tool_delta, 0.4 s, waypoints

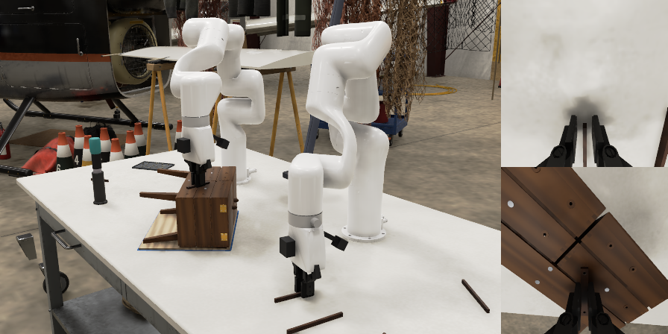R -154 458 1506, 0 100 0, 67 0 -74, 8. L 112 607 1155, 0 100 -1, 42 0 -91, 20. Camera 635, 0 27 96, 100 2 0

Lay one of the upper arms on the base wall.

R500500500500501499512 L500500500500500499481
